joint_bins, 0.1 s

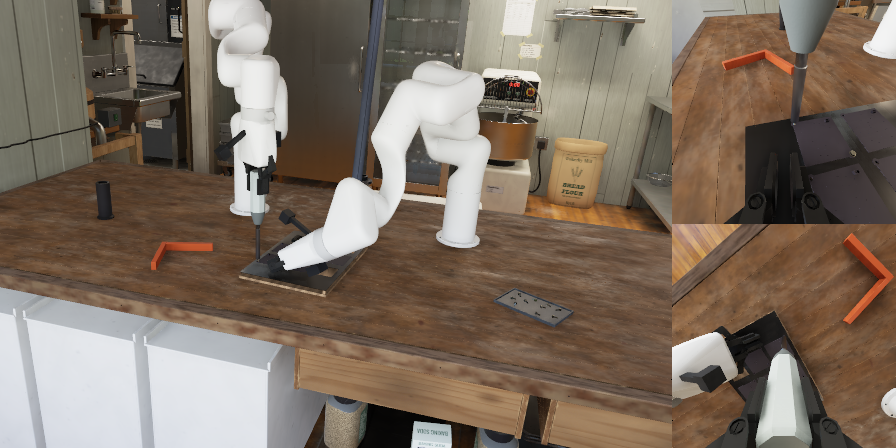R joints 42 -5 -15 123 -1 61 61, 456 -134 222, 0 1 -100, -55 -84 0, 34. L joints 20 40 7 106 72 56 -138, 495 -62 42, -25 -80 -54, -95 30 0, 12. Camera 1652 373 604, -91 -24 -35, -27 96 5

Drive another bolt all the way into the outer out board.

128 128 128 128 128 128 128 0 128 128 128 128 128 128 128 34
